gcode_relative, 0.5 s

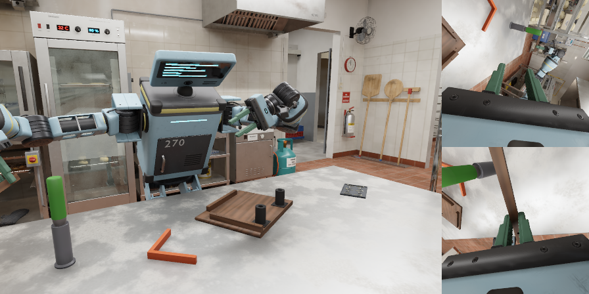R 444 -621 207, 9 42 -90, -21 -88 -43, 12. L 568 5 317, -9 -88 -47, -7 -46 88, 38. Base. Camera 1322 -444 421, -87 45 -19, 46 89 -1

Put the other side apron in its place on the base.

T1 G91 G1 X17.9 Y94.0 Z63.3 A15.9 B-3.6 C2.0 S0.5
T2 G91 G1 X21.7 Y-46.4 Z12.5 A-11.2 B2.7 C4.9 S36.6
